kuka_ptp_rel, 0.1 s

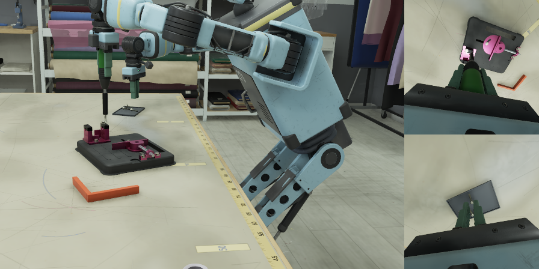R joints 98 65 -70 107 83 -93 -108, 479 -368 74, -3 2 -100, 53 85 0, 11. L joints 135 21 -90 73 -79 99 -102, 593 121 250, 0 0 -100, -43 90 0, 36. Torso joints 355. Base. Camera 567 1636 488, -18 -94 -28, -98 18 4

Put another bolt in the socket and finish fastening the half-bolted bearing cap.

R: PTP_REL {A1 -0.49, A2 -0.14, A3 -0.74, A4 -0.50, A5 -0.67, A6 0.91, A7 -2.20}
L: PTP_REL {A1 -0.05, A2 -0.02, A3 -0.02, A4 -0.03, A5 -0.02, A6 -0.03, A7 -0.01}
L: GRIP(0.0)
